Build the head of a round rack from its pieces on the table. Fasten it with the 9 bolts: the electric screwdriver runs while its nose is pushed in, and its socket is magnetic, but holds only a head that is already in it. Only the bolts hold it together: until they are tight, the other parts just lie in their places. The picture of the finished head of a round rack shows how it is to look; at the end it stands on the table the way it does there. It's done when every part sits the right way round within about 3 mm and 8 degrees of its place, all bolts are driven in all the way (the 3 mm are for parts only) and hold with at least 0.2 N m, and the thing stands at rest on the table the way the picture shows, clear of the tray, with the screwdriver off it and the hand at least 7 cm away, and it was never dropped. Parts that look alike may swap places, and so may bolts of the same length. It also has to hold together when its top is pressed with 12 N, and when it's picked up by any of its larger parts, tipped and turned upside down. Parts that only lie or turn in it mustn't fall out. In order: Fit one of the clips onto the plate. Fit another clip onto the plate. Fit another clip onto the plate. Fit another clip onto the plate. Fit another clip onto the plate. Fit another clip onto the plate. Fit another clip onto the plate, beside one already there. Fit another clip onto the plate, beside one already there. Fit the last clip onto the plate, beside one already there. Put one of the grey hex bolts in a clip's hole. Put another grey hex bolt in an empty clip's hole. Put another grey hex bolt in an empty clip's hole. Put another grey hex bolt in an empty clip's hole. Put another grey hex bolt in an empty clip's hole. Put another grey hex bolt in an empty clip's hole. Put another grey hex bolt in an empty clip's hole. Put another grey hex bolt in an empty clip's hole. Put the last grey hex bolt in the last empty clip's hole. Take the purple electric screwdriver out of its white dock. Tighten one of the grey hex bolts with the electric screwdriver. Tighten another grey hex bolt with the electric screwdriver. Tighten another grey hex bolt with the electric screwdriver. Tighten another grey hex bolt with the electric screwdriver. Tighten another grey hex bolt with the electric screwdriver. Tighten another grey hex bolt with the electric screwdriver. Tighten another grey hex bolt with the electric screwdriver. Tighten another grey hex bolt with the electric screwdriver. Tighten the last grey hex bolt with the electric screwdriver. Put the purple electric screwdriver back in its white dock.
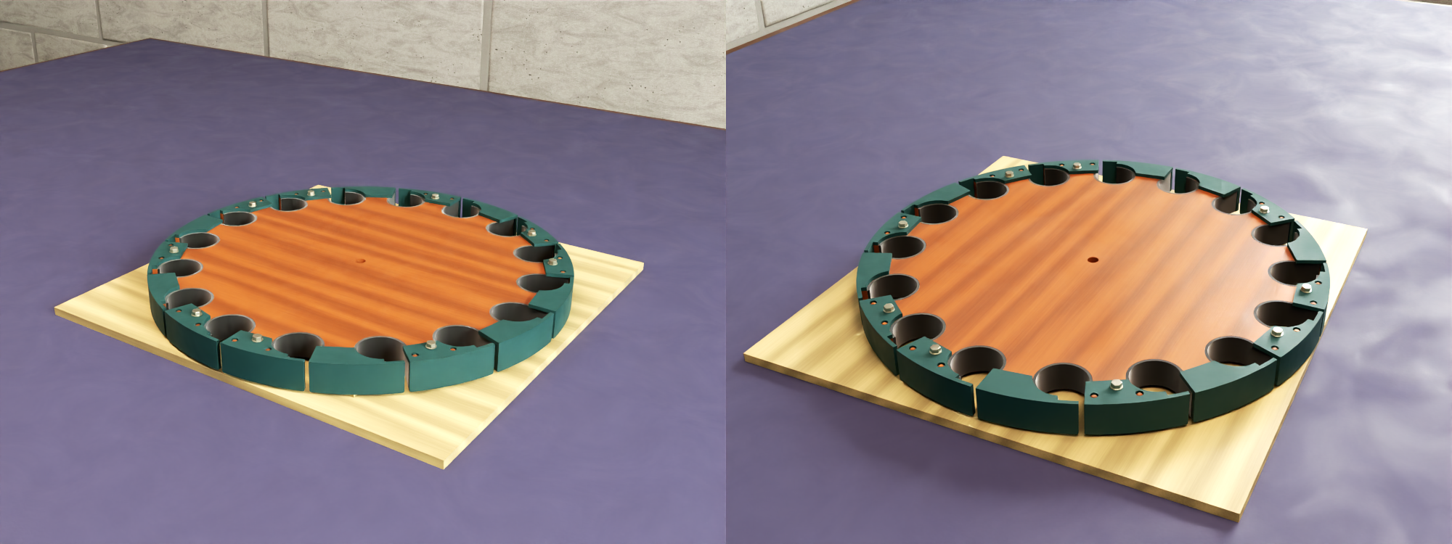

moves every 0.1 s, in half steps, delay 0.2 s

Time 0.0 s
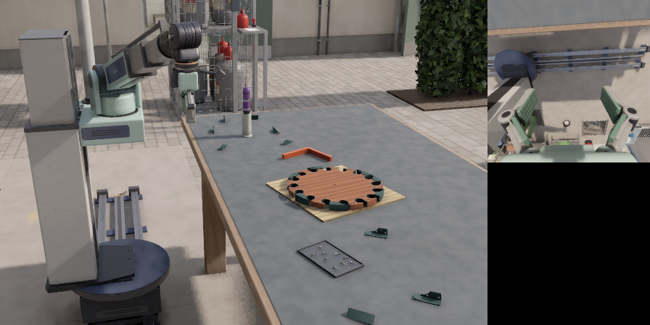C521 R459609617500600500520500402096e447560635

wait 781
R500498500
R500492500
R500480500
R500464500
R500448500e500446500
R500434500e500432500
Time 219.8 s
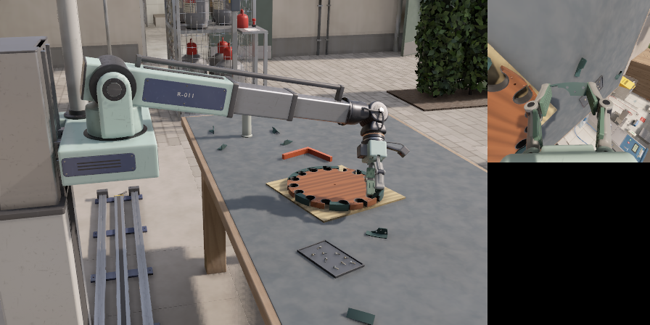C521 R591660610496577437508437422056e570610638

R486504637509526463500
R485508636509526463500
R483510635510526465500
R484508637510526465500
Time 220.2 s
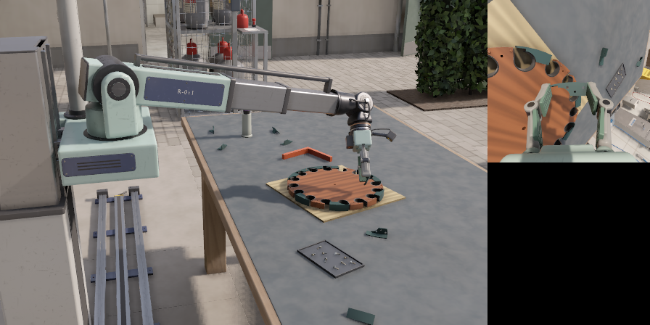C521 R589660633503580441483442420056e565609656

R485506638512528464500
R486506640513528465500
R487508639513528465500
R488512637515528465500
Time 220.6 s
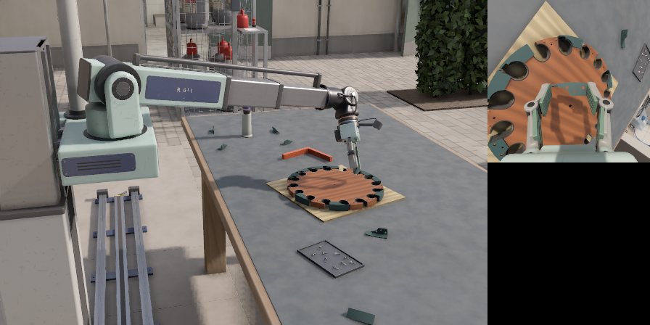C521 R587661655511582444459453422056e559609674

R488514637515528465500
R487514635517528465500
R485514636517528465500
R485514634517530465500
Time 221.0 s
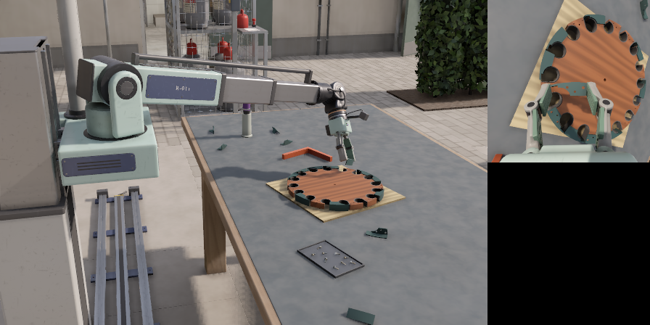C521 R585663678519583449439469427056e554611693

R480518634517530465500
R479524632518528467500
R477532624516522475500
R479538607513516482500
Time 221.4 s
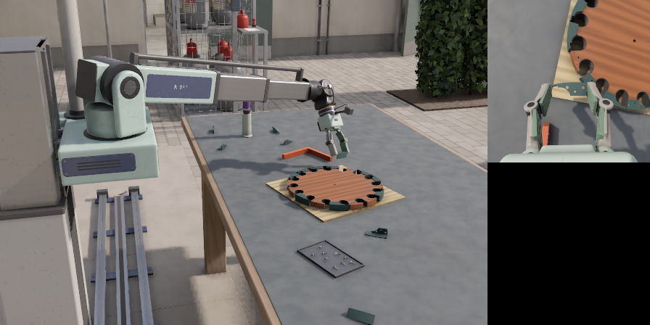C521 R582666700528584453423490437056e548613711

R483542578
R485542547504504495500
R489530522
hold
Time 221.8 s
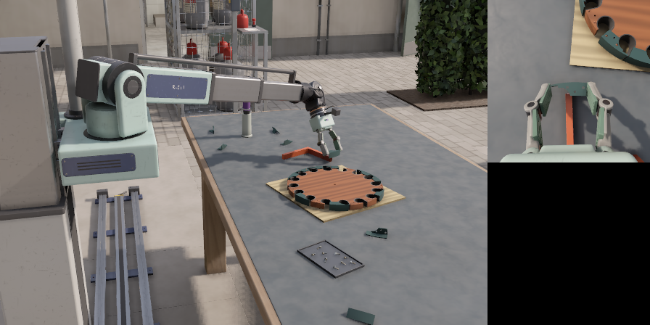C521 R580672715531584455419499442056e544619723

R499504503
hold
hold
hold
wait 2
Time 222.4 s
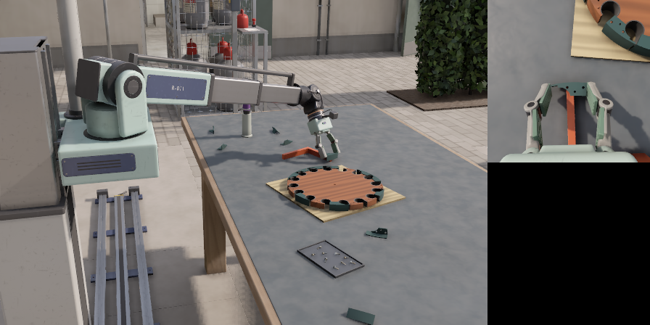C521 R579674716531584455419500442056e543621724

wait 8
R500502500
R498506501
R497512504501502502500
R497512504
R497510504
hold
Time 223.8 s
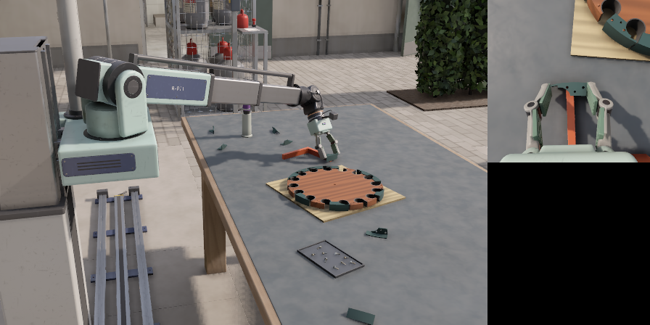C521 R579675716531584456418499442056e544622724

R498502501500500500516
hold
hold
hold
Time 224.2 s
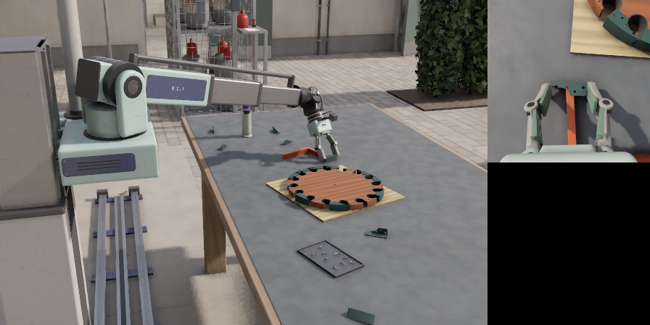C521 R578676717530584456418499443061e543622725

hold
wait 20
R500486500
R500466500
R497456499499490507500
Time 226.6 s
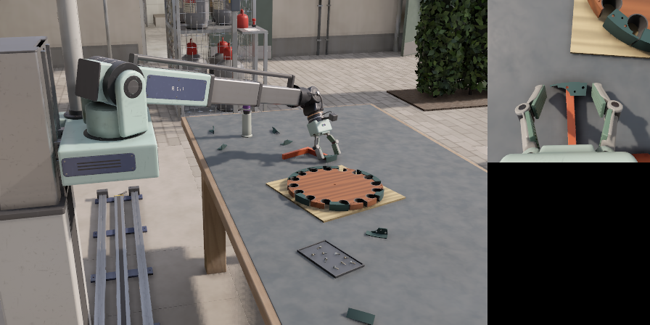C521 R578676717530584455418499443072e543622725

R496462497500472521500
R494476494500454534500
R495488491502440540500
R495494491505434543500
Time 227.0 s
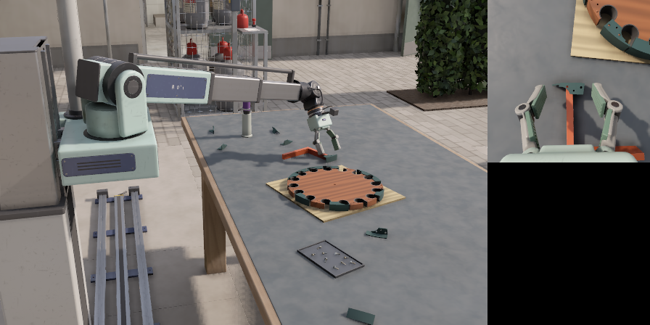C521 R578670716529586458423494436072e544615722

R493496492507430542460
R493498492508428539460
R493500492509426536460
R493500492510426535460
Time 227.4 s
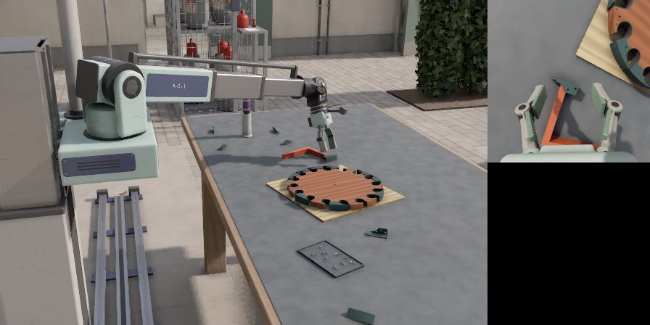C521 R577669715521593470455481413072e547611715

R493500492511424533483
R492500490515424531500
R491502491517424527500
R493504492518426524500
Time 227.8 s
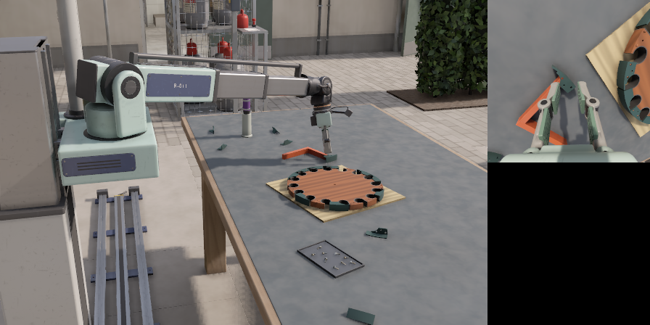C521 R575669714512598482499482402029e550609707

R493504492518430520500
R494508494515442515500
R494516494512458509500
R498518496507476505500
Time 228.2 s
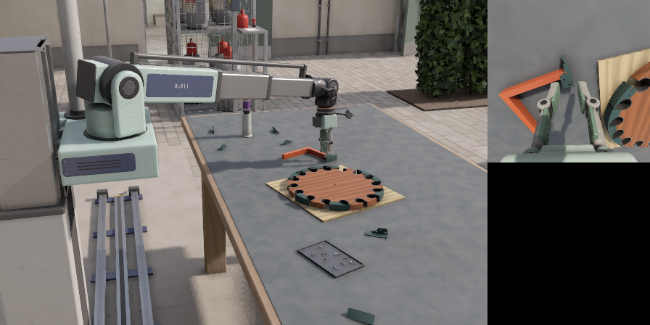C521 R573669713503600495541494409029e553608699

hold
R500506500501496502500
hold
hold
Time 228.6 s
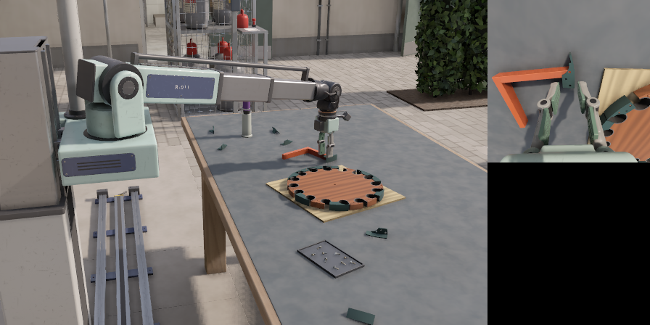C521 R573672712500600500554499416029e554610697

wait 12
R500502500
R500506500
R502508499
R502508499
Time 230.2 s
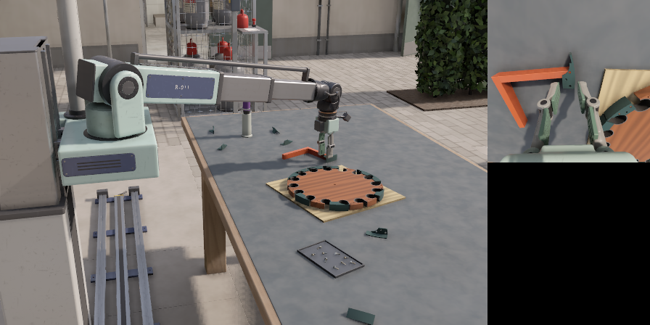C521 R573672712500600500554500416029e554611697

R502506499
hold
R500502500500500500489
hold
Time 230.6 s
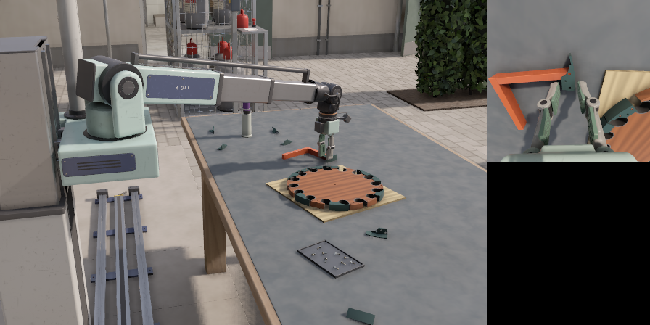C521 R573673712500600500554500416029e554612697

hold
hold
hold
hold
hold
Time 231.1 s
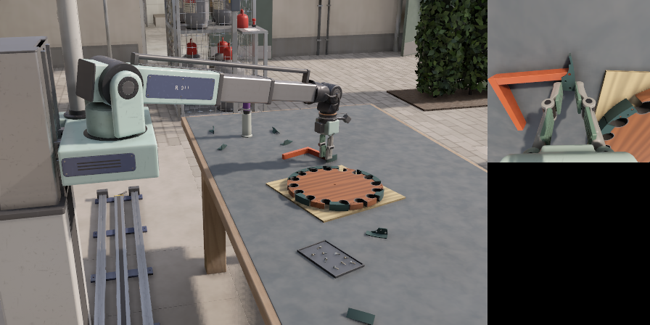C521 R573673712500600500554500416020e554612697

hold
R500500500500500500497
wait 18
R500498500
R503484496
R508464489
R511448466
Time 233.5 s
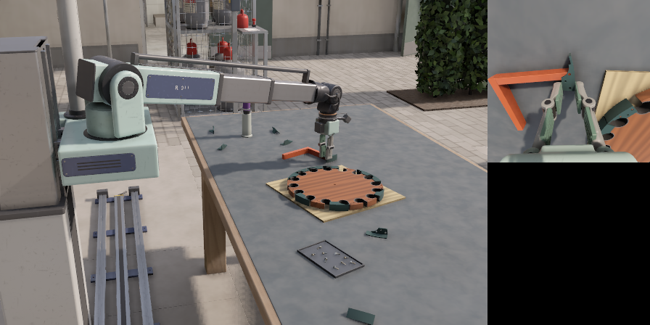C521 R573673712500600500554500416020e554611697

R517440443
R521444413
R524452393500498500500
R522462378
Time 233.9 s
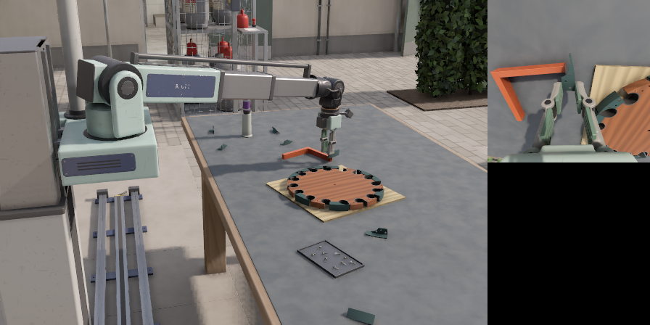C521 R575665706500600500554500416020e556603690

R521468372
R520470370
R520474370501498502500
R522480369
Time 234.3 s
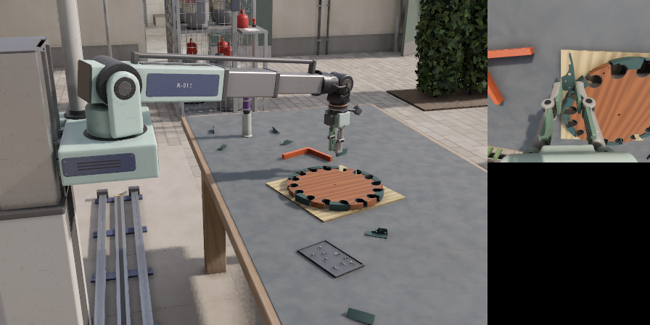C521 R579658686500600500555500417020e558598671

R525488367
R527494366
R529496366497498499500
R527498366
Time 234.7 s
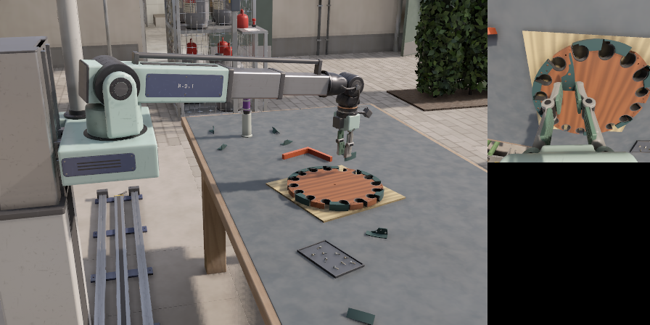C521 R582655665499600501556501417020e561595651

R524500368
R520504370500498500500
R520508370
R519518369500498500500
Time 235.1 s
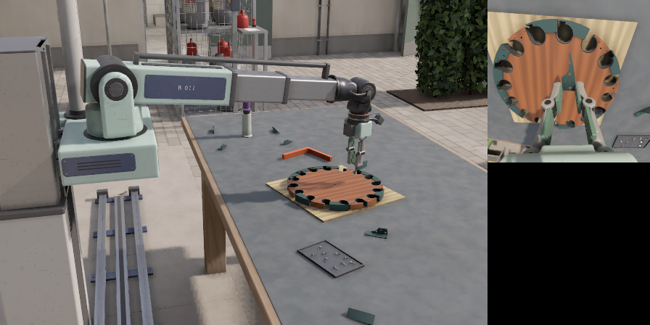C521 R586655643499600500557500418020e564595632

R517530370
R511550391
R504564420
R500566454
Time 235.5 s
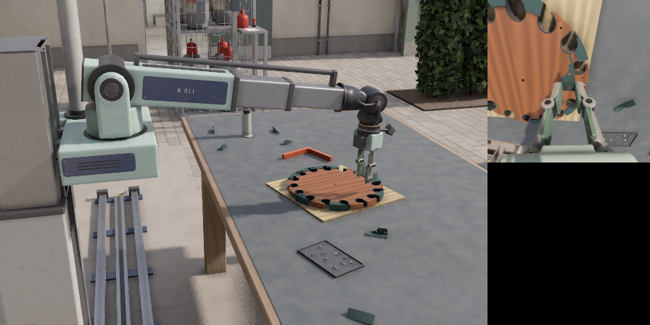C521 R589658621499600501557501418020e566599614

R498556480
R499536494
hold
hold
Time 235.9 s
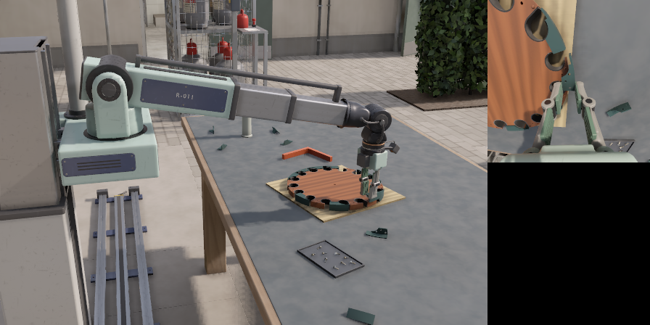C521 R589668614499600500558501418020e566607609

hold
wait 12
R500500504
R498502513498500501500
R497504515
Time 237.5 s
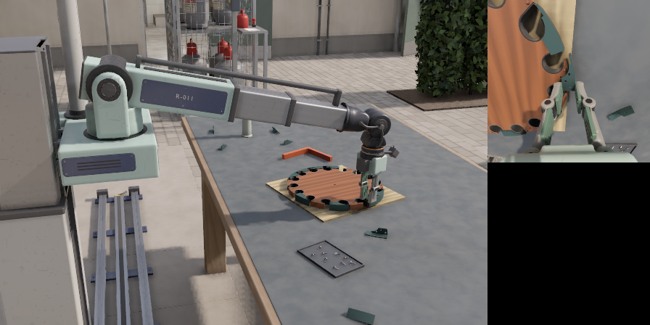C521 R589670614499600500557501418020e566608609

R497506511
R497508506
R498508501
R498508501
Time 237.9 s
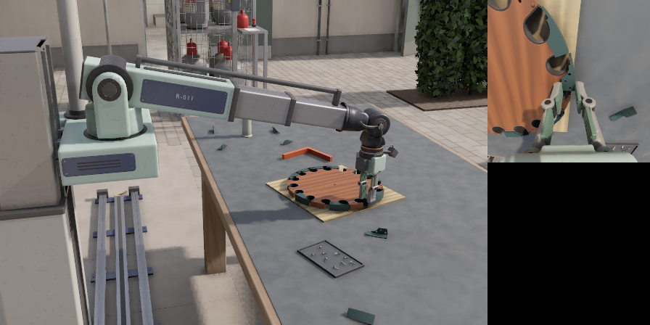C521 R589670615499600499557500418020e566609611

hold
R500502500500500500504
hold
hold
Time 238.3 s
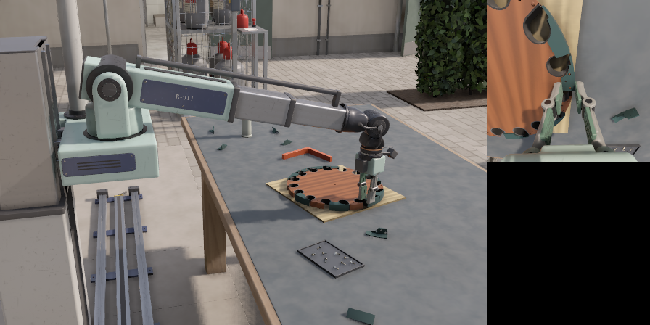C521 R589671616499600499557500418020e566609611

hold
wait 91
R500496500
R499476498
R497454486498498501500
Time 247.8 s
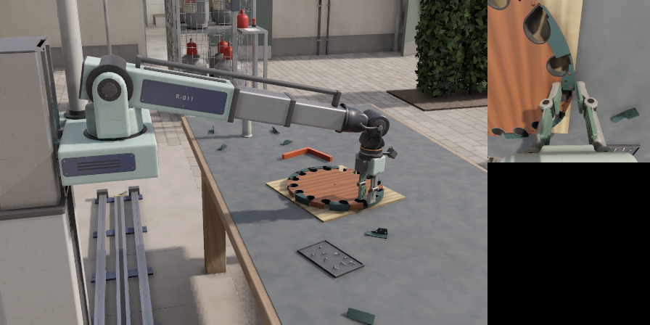C521 R589671616499600500557500418024e566609611

R490440457495496503500
R483440427491494505540
R475452397486490508540
R470462379484486509540
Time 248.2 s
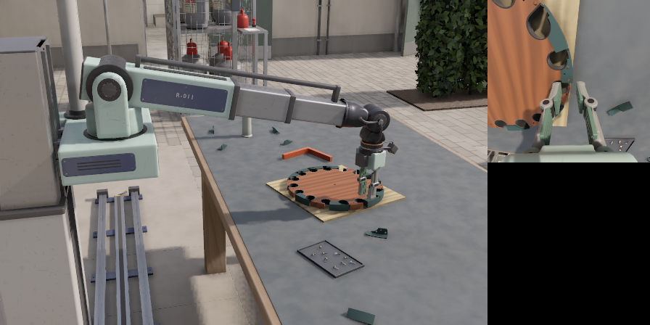C521 R588664612498600498559500419024e565602608

R467474370482486510533
R464482364482486510500
R464484364482486510500
R464484367483486511500
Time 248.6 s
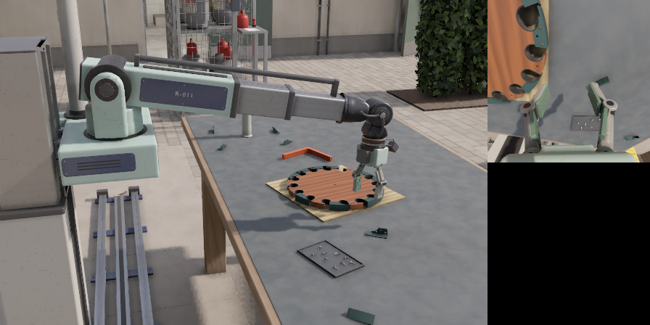C521 R583658593494599489564496423073e562598595

R465486366482486512500
R467490365482488512500
R469494364483488511500
R473496364483488511500
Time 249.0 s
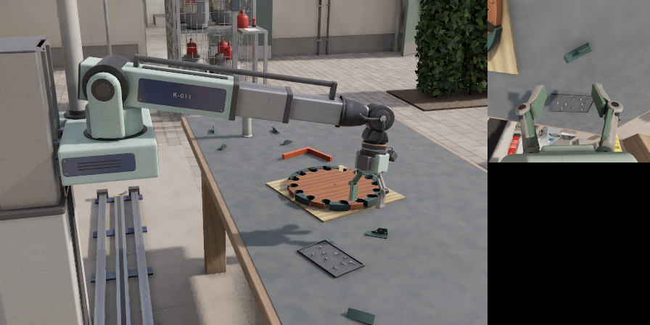C521 R577656570489597479570493429072e559597580

R475498363484488513500
R477500362484488513500
R473502364484488513500
R469504364484488513500
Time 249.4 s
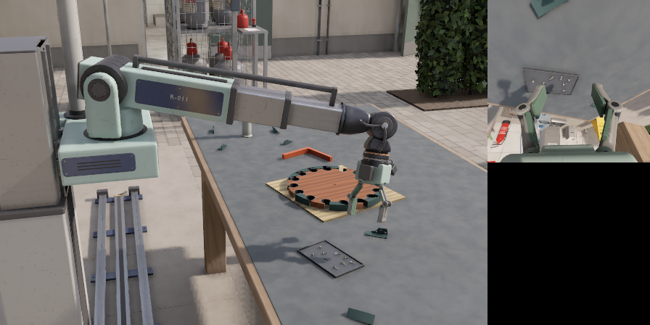C521 R572655548484594470576492435072e558598565

R465506366484488513500
R464510367484488513500
R465514369484488513500
R466520368483488514500
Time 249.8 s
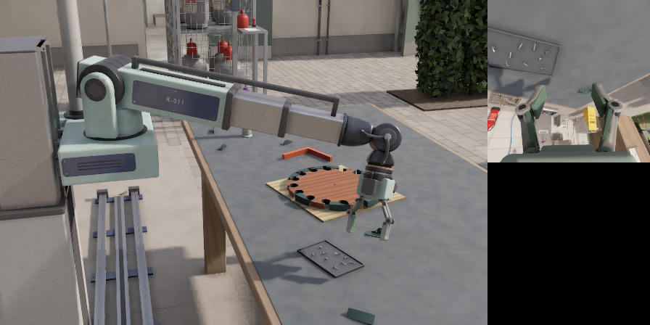C521 R567656525479590461580493441072e555601551

R468526367484486516500
R472536370484488516500
R476548381485488515500
R480558401488492511500
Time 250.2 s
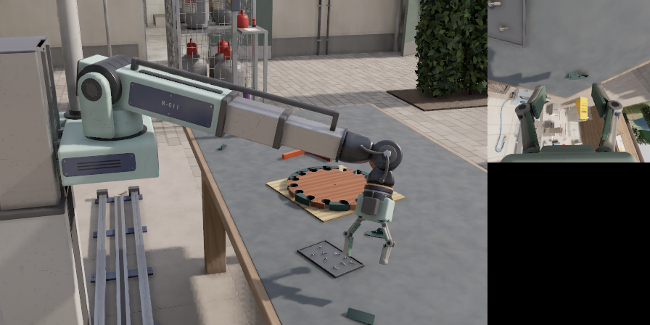C521 R561659503475584452585495448072e553607536

R487562434
R492554465
R498536488498498501500
hold
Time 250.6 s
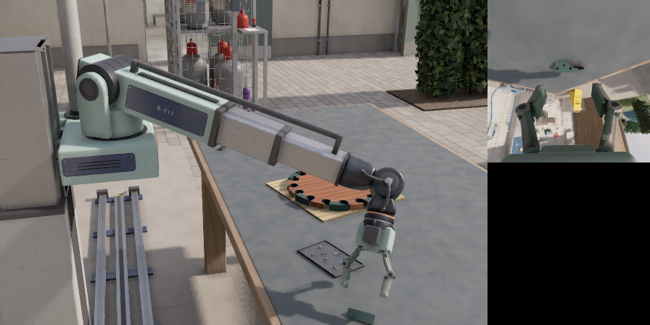C521 R558668488472580446587498451072e552618527

hold
hold
hold
hold
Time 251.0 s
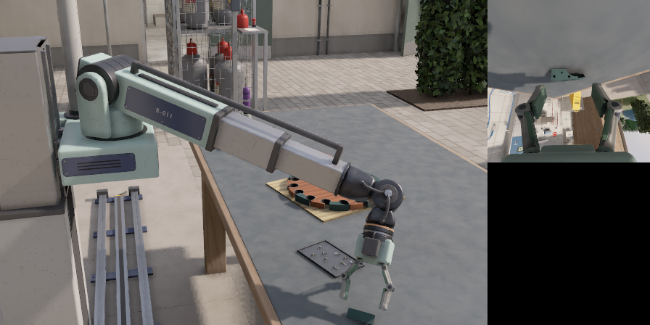C521 R558671487472579446588498452072e552620527

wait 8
R500502500
R500516500
R499534498
R499536498
R499526498500500500481
hold
